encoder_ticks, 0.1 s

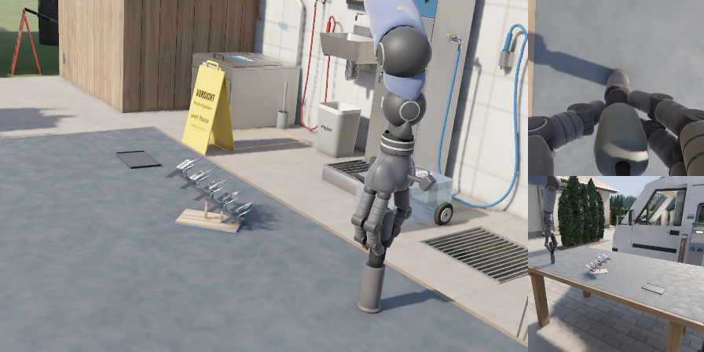R joints 79 26 -109 88 -67 -10 142, 767 -120 147, 0 -3 -100, 98 18 0, 20, tips 0 -21 176, 15 22 178, -15 20 178. Torso joints 946. Base. Camera 1628 721 657, -54 -78 -32, -84 54 8
2952,2347,809,3049,1281,1936,3658,20,0,-21,176,15,22,178,-15,20,178,946,0,0,2048

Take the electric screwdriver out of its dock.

2953,2347,809,3049,1281,1936,3658,5,0,0,167,15,4,171,-15,4,171,946,0,0,2048
